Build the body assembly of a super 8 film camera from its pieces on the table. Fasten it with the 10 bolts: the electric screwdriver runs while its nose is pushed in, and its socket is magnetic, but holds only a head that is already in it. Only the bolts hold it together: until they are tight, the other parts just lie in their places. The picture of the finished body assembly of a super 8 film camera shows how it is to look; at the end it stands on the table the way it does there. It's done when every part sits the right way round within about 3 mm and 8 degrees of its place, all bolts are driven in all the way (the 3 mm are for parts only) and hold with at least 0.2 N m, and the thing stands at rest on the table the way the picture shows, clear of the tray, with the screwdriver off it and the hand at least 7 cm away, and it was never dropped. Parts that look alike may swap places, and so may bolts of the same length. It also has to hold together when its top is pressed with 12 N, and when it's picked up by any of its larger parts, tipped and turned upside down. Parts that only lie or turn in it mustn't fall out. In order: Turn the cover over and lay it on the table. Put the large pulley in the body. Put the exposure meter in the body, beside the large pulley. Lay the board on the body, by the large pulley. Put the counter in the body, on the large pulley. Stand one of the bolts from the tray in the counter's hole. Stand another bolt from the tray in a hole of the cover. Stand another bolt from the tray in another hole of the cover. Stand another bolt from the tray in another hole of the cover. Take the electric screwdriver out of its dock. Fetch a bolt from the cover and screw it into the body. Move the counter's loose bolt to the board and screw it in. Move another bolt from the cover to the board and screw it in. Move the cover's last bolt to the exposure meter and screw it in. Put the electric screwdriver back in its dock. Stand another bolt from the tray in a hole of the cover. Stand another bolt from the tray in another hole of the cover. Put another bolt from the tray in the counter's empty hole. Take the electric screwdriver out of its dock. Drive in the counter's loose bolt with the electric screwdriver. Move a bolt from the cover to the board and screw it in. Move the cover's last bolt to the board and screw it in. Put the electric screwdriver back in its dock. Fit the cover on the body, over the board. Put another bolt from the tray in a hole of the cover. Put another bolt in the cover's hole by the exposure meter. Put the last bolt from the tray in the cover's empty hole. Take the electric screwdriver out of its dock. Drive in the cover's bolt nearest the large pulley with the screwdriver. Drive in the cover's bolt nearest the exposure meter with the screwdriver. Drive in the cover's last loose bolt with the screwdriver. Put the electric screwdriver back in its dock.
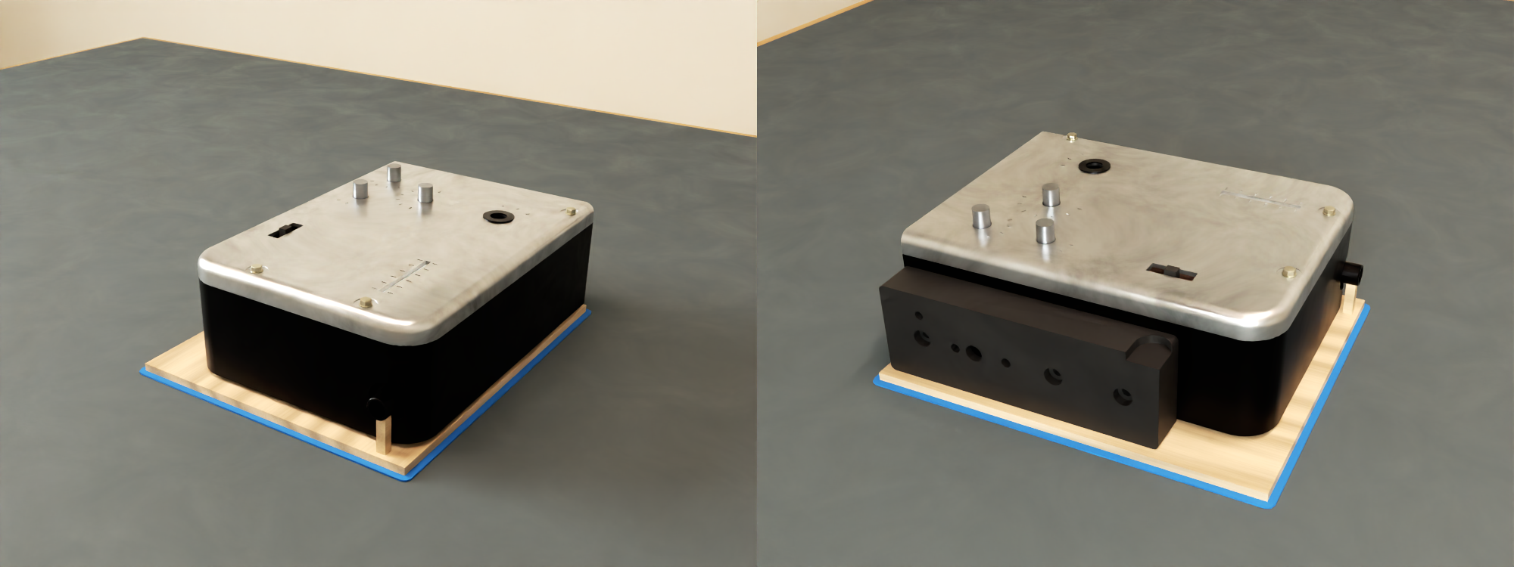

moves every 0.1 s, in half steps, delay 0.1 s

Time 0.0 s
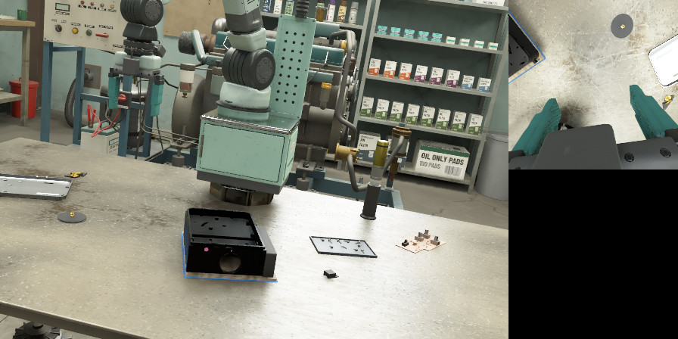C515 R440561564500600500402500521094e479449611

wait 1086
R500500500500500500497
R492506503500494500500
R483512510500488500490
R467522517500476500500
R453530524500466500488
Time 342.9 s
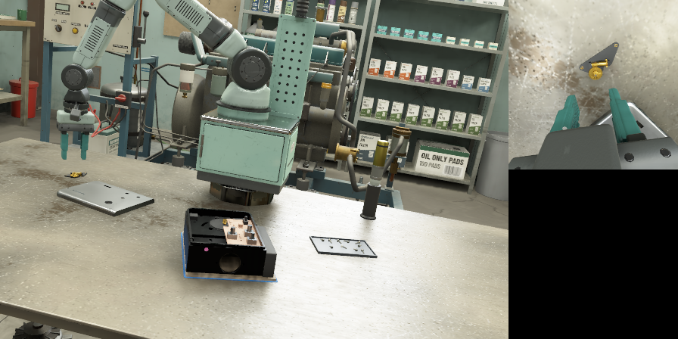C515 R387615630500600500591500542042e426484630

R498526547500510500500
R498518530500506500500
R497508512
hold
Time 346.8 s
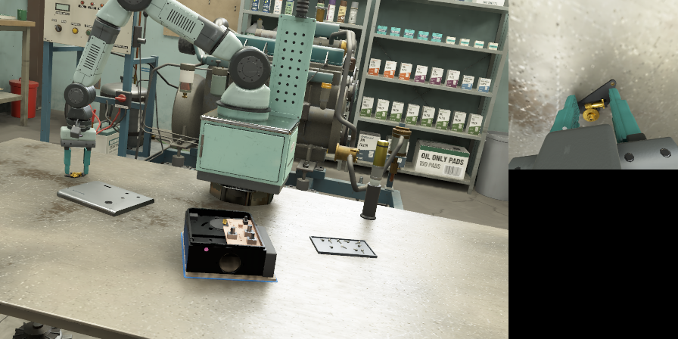C515 R387626635500600500593500538042e421493634

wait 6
R500500500500500500495
hold
hold
R500500500500500500495
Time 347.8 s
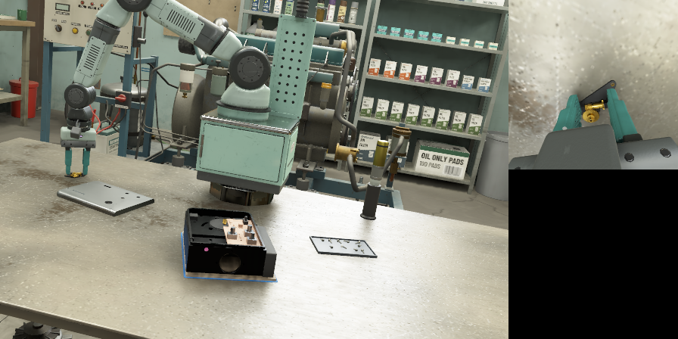C515 R387626635500600500593500538037e421493634

hold
R500500500500500500495
hold
hold
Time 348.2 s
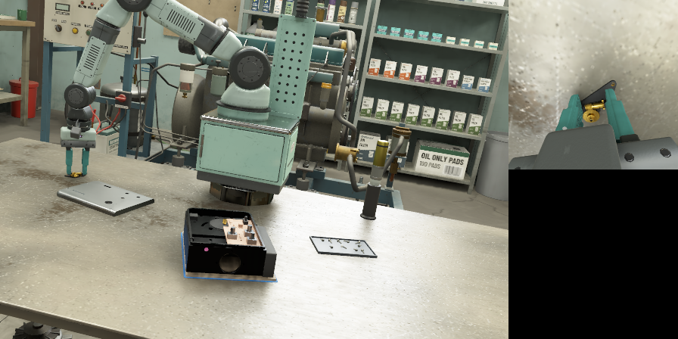C515 R387626635500600500593500538033e421493634

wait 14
R500498500
R500494500
R500486500
R501476498
R501462498
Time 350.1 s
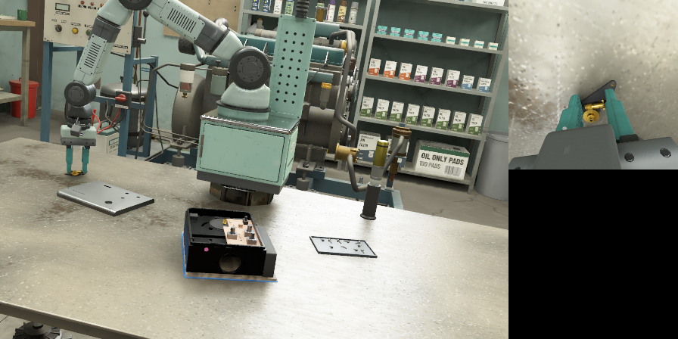C515 R387623634500600500593500538033e422491634

R499446497
R500436489500498500500
R502434475
R505440457500496500500
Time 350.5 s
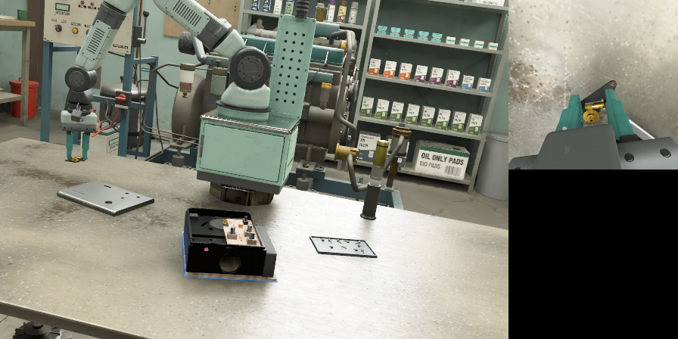C515 R387610632500600500592500538033e428481632

R508454438500494500500
R514464426500492500500
R522474416501492498500
R526476411500492500500
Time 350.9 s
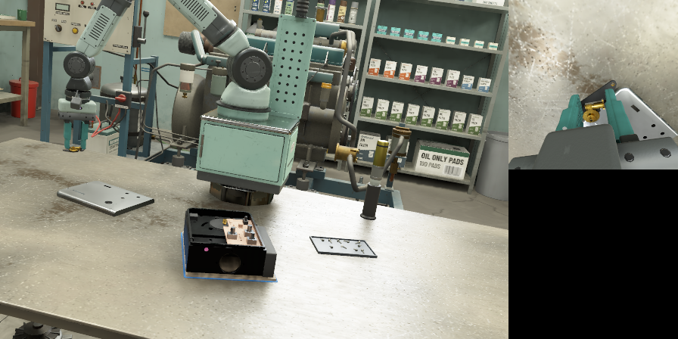C515 R391602616500600500590500543033e435475622

R529472415500492500500
R531468415498490499500
R535472415498490499500
R541480413500492500500
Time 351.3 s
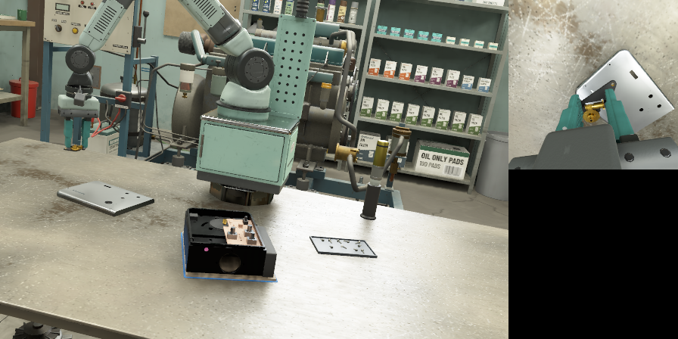C515 R398596598500600500587500549033e442470612

R547488413500492500500
R551492415500490500500e531492461
R554496423500490500500
R558498424498490499500
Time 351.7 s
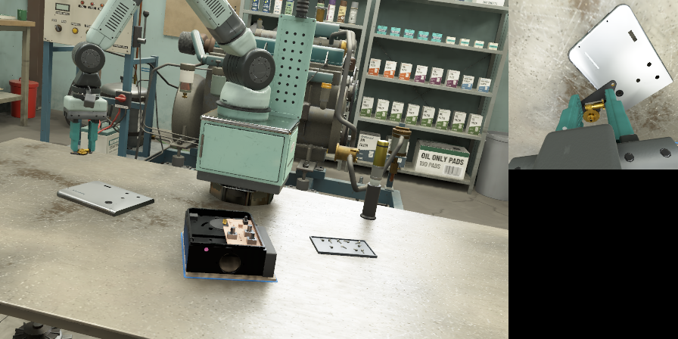C515 R408594580500600500583500555033e450468602

R560498428498490499500
R563498427500490500500
R565498427500492500500
R570500430500490500500
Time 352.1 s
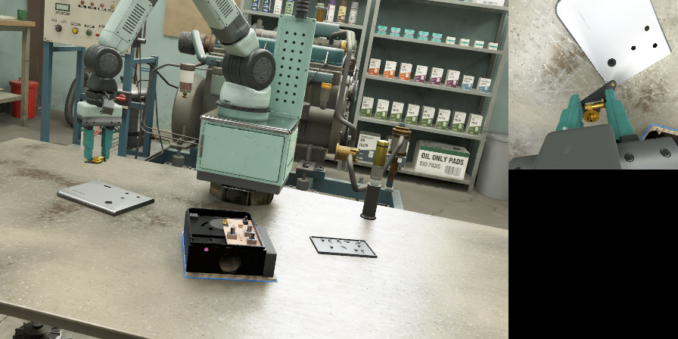C515 R422594564500600500579500561033e458467593

R572502437500490500500
R577502441500490500500
R580502444500490500500
R582500448498490499500
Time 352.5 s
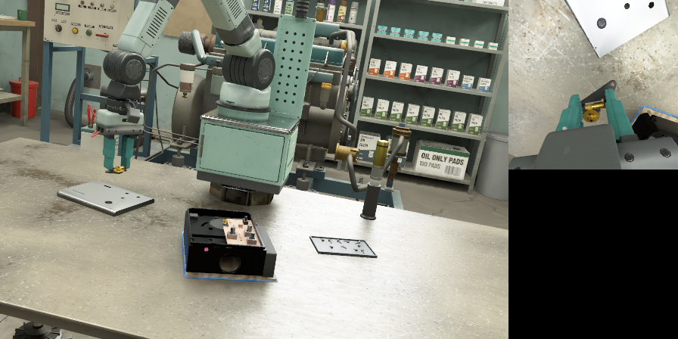C515 R441594550499600500574501567033e468467585

R584500455499490497500
R588502456501490498500
R589506459500490500500e547502476
R586510464500492500500
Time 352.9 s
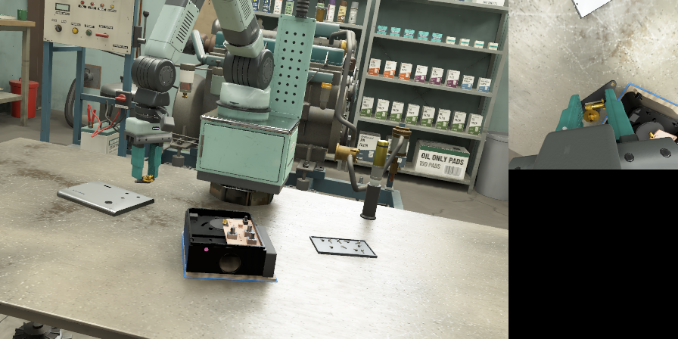C515 R457594542500600500569500572033e479467580

R591516469500490500500
R591522475500490500500
R593524480500490500500
R592524482498490499500
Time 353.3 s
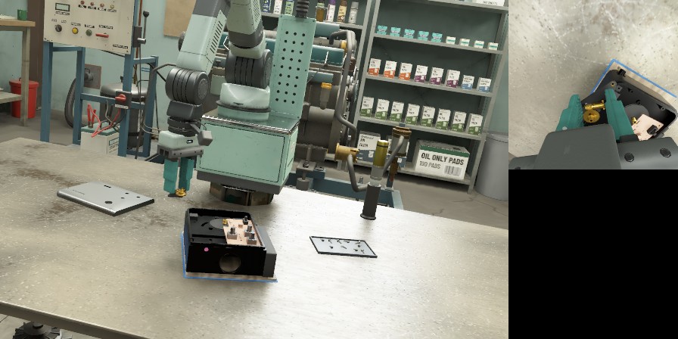C515 R479599536500600500563500577033e490469574

R588524487498492499500
R574524490500494500500
R557522493500494500500
R536520496
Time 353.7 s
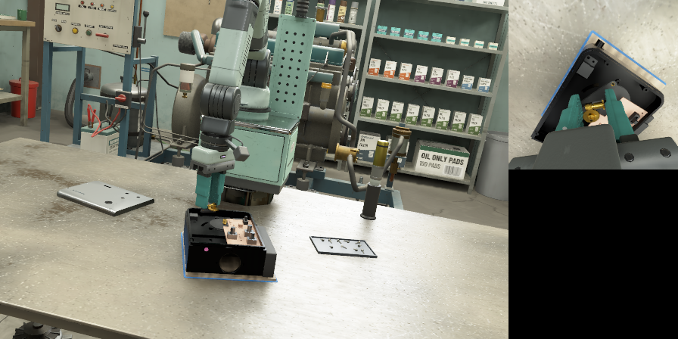C515 R493604534500600499560501580033e500472570

R518516499
R506510500500498500500
R502504501
hold
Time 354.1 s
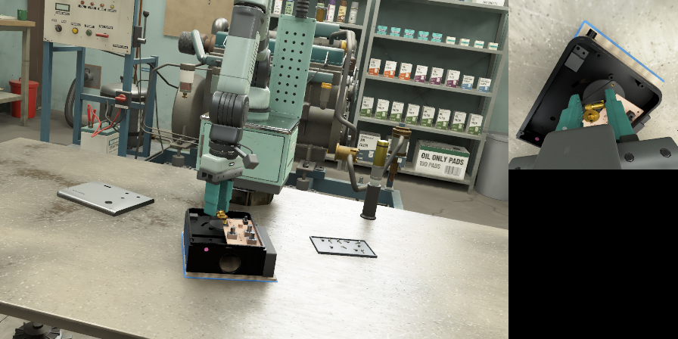C515 R495606534500600499559501581033e502474569

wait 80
R500502500501500498500
R498506499
R498508499503502499500
R500510500
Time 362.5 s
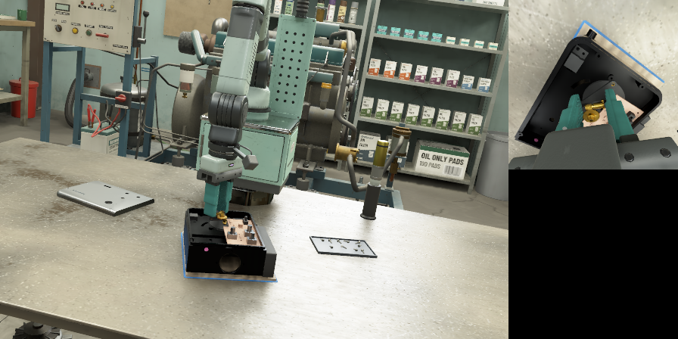C515 R495607534501600500559500581033e501475568

R500512500
R499512502
R502510501
R502510501
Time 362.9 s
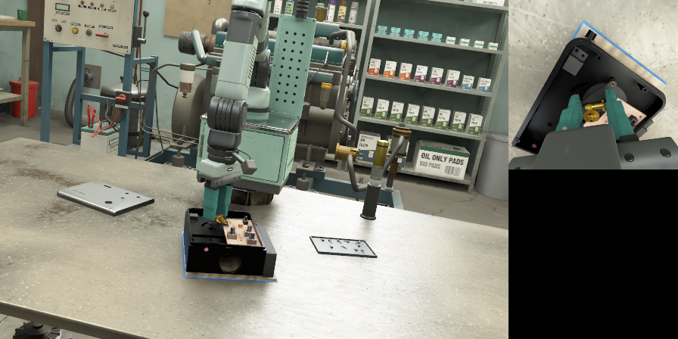C515 R495610534501600501559499580033e501477566

R502510501
R500508500
R500500500
hold
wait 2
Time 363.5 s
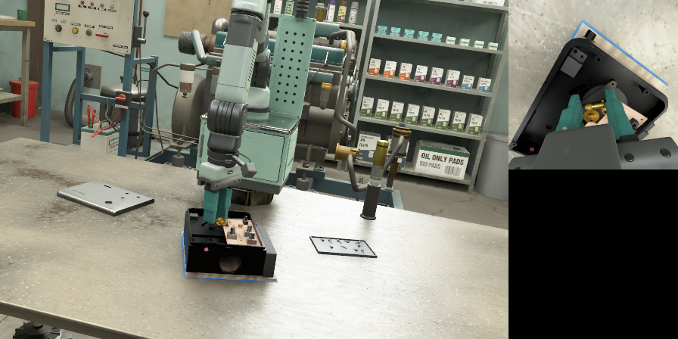C515 R495611534501600501559499580033e501477566

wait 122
R502500501
hold
R502500501
hold
hold
hold
hold
hold
hold
hold
hold
hold
R497500501
hold
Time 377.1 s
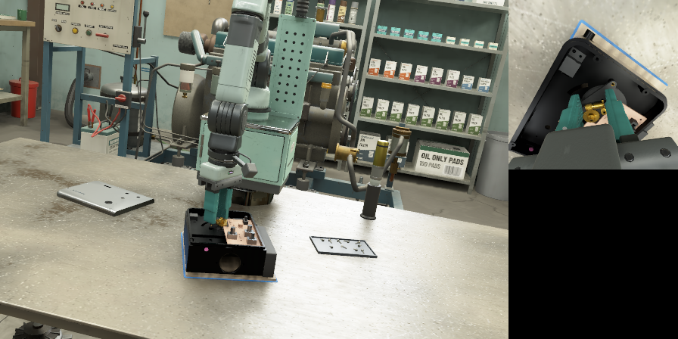C515 R496611534501600501559499580033e501477566

hold
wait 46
R500500500500500500515
R500500500500500500506
hold
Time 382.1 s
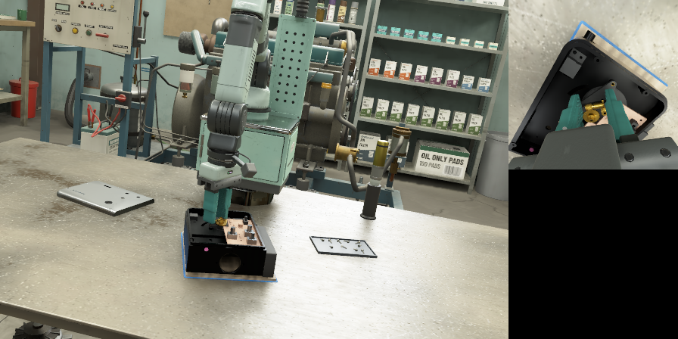C515 R495611534501600501559499580041e501477566

hold
hold
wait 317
R500496500
R500490500
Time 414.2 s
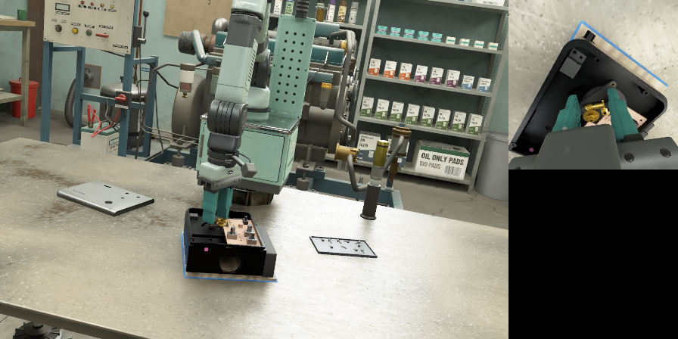C515 R495611534501600501559499580039e501477566

R500482500
R503474499498500499503
R509468499497500497500
R521464502492498494496
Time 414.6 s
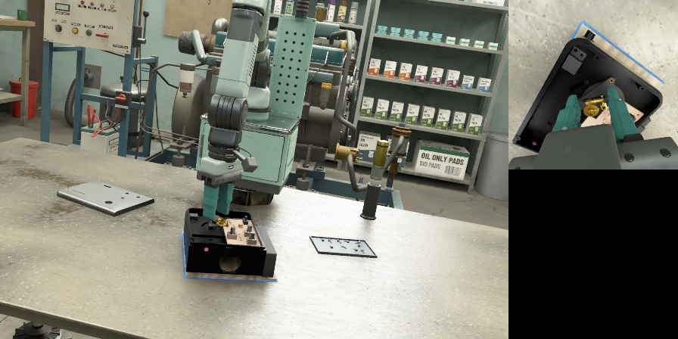C515 R496606534501600500559500580039e501473569

R542466504482498492500
R561472504474500489489
R581480508468502489500
R594484513467504491495
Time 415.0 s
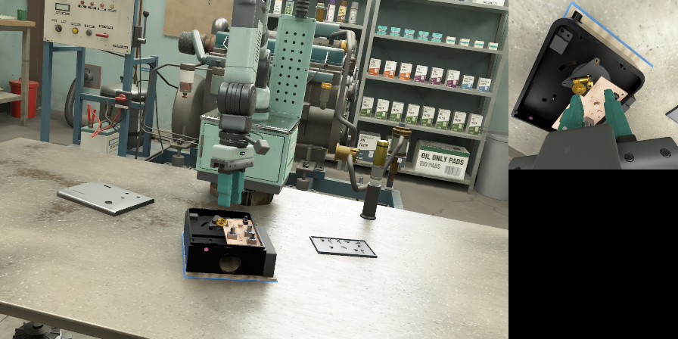C515 R509599536509598481560510580030e499466576

R601486518469506496500
R602490521473508502495
R600494525482510508500
R594496529489512511495
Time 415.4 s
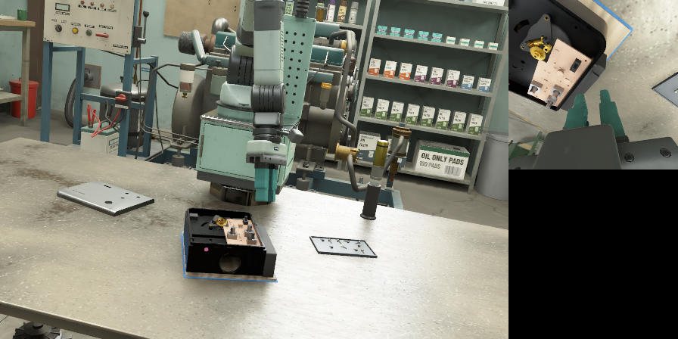C515 R528597539508593464563524574020e514464579

R579498529498512514500
R566500528505512515500e625502554
R556502526509510515500e615508561
R540506523511508511500
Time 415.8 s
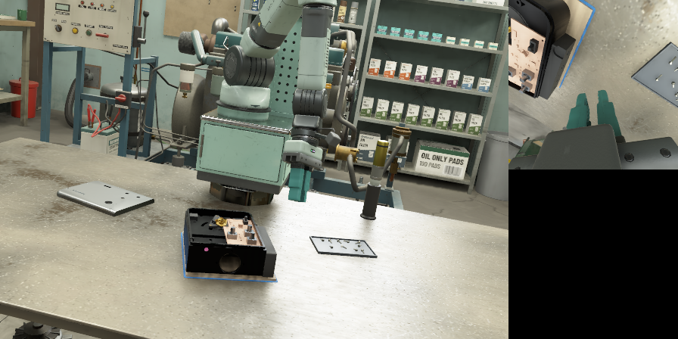C515 R545597546493593465567531568015e541464590

R536508513507504503500e612526570
R536508508506502500503e622542586
R528504512507502505500e613550588
R522500516510504508500e587546577
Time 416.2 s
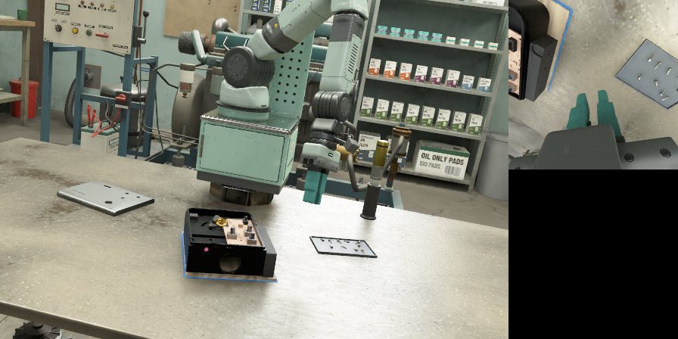C515 R552599548491595469567529568015e565472607

R522500514508504508495
R526506515510504508494
R543522527520504510500e556560538
R561540541533504514500
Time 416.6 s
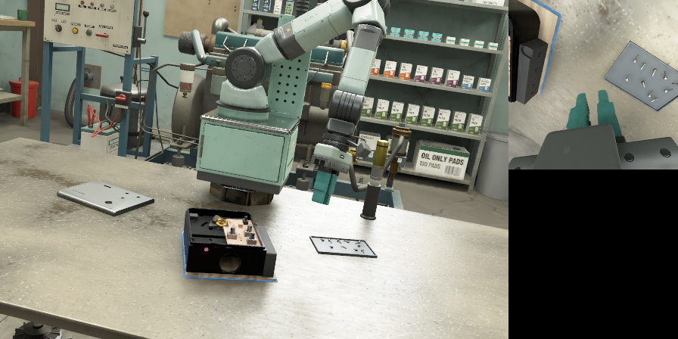C515 R557599552484596477568527568012e578483618

R564556548542504513500
R561566551545504512500
R552564546542502509500
R543556537537500505500
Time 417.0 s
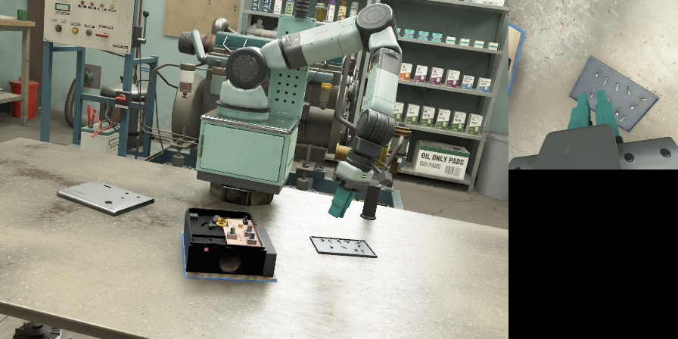C515 R571612562474596507567513573012e587500616

R530540528528500501500
R519524517520500500500
R510512508
hold
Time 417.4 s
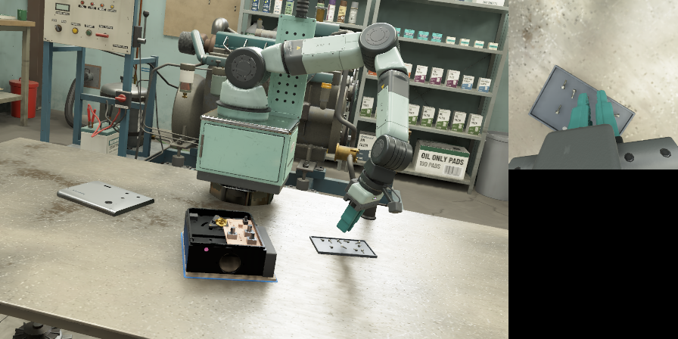C515 R576619568472593525567500574012e587507611

hold
hold
hold
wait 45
R500500500503500503500
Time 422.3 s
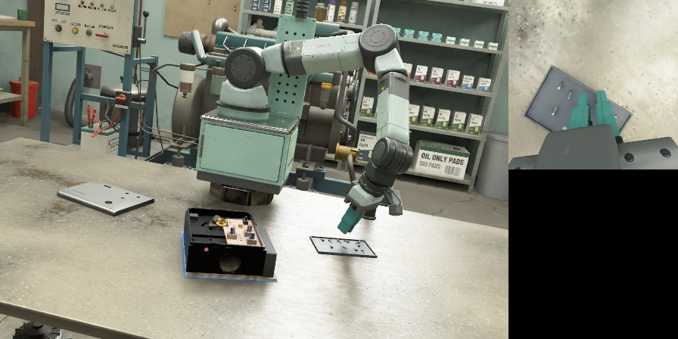C515 R576619568472593525567500574012e587507611

R503502499506500507500
R503504499512498514500
R503506497518498520500
R505510498524498525500
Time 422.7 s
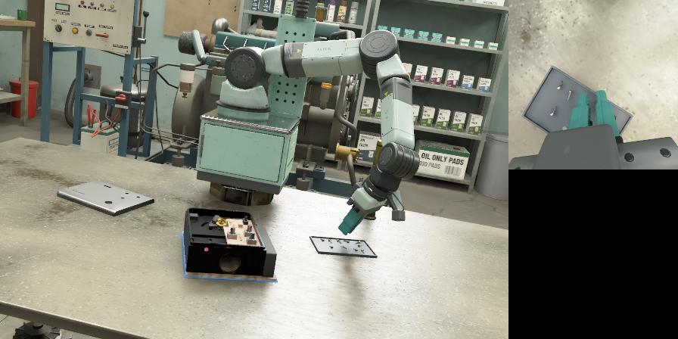C515 R577620567463587532566501575012e588514608

R505512498528498531500
R503510497527498529500
R502510496520498524500
R503510499514500514500
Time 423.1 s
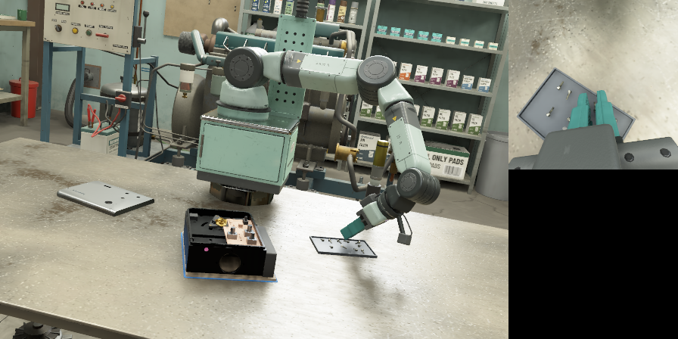C515 R578622567446571546565500576012e587530600

R502508501508500508500
R500504500
hold
hold
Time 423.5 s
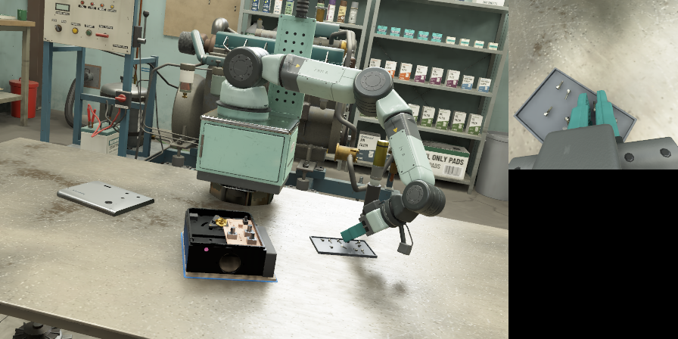C515 R578623567444567548565500576012e586534598

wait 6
R500502500
R500504500
R500506500
R500506500
R500506500
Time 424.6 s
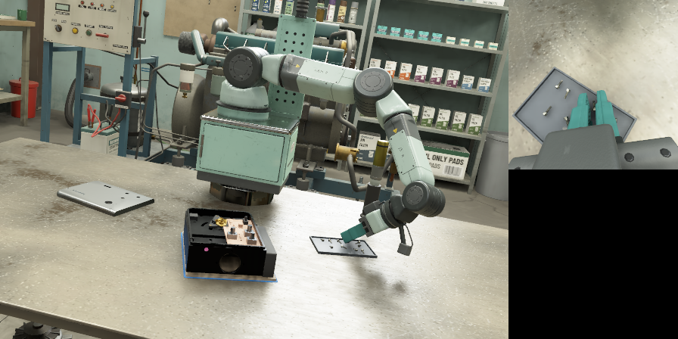C515 R578624567444567548565500576012e586535598

R500500500
hold
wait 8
R500500500500500500488
hold
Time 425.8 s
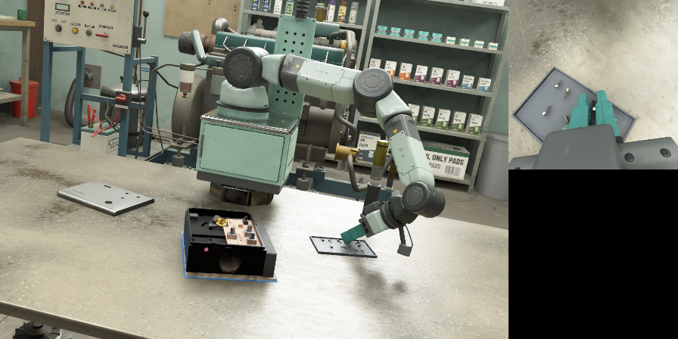C515 R578624567444567548565500576012e586535598

hold
hold
hold
hold
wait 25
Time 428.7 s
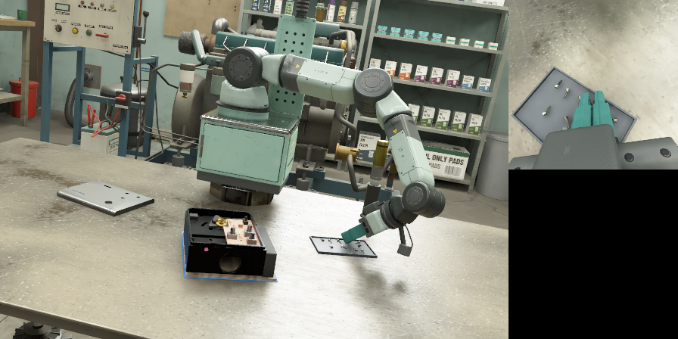C515 R578624567444567548565500576006e586535598

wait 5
R500496500
R500488500
R496474498501500498500
R492458494502498496500
R483444484504494491500
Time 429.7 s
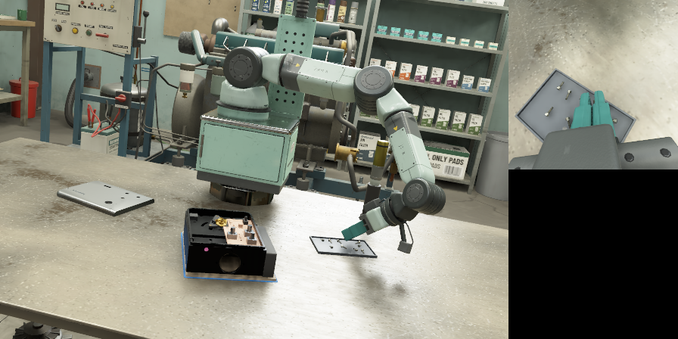C515 R577620567444568548565499576006e586529598

R474434474506490485500
R458428465508486480500
R447428461509484473500
R438430457509482469500
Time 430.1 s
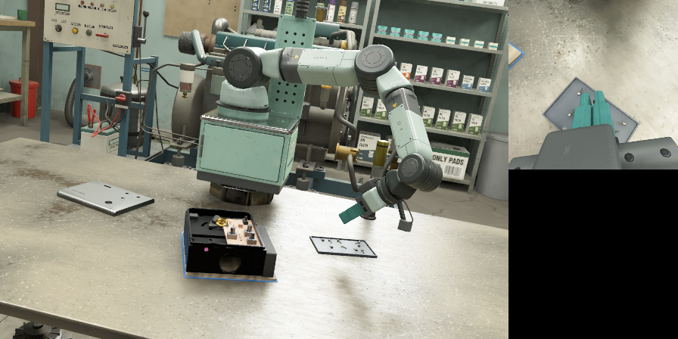C515 R569604559451573547556485582006e582513596

R434436455510480465500
R430452454508478464500
R425466451505476461500
R422482454504476458500
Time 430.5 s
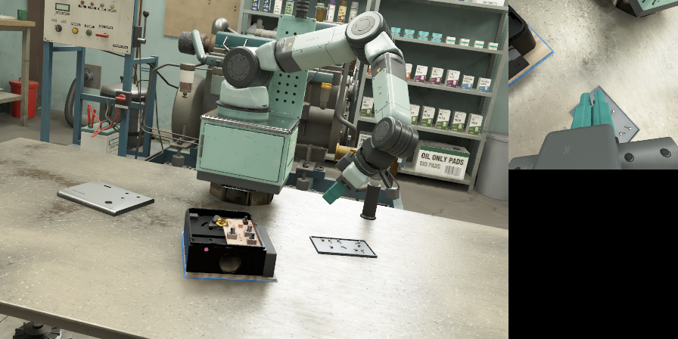C515 R556594551463581545538469587006e571496588

R413492453503474456500e427454452
R413500455501474457500
R412504452497474455500
R412504457495474455500
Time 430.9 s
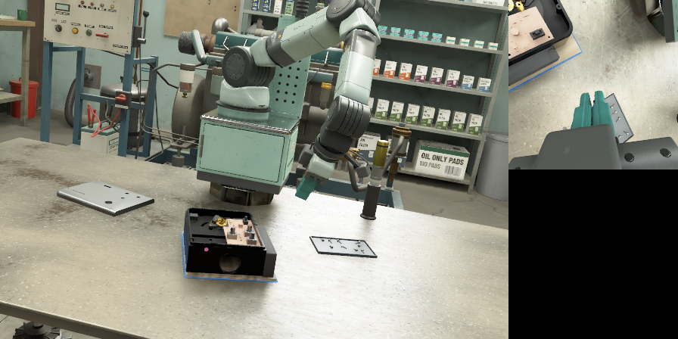C515 R538593540483589541509460591006e553487577

R409502464494474456500
R405506467492474458500
R405512469490474457500
R409520473487474458500
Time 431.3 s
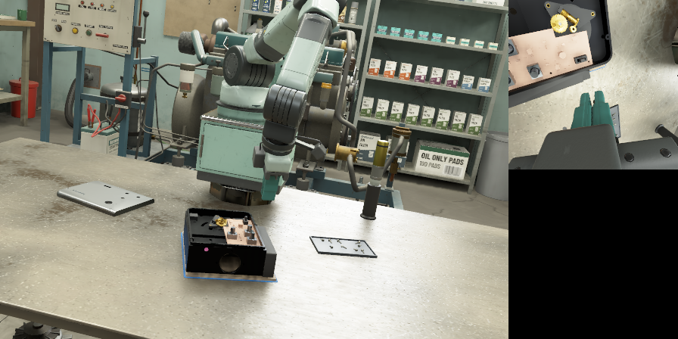C515 R518594532505593536479466592006e530483567

R409528473485476459500
R416534478485478463500
R422538480485478468500
R435538484487482473500
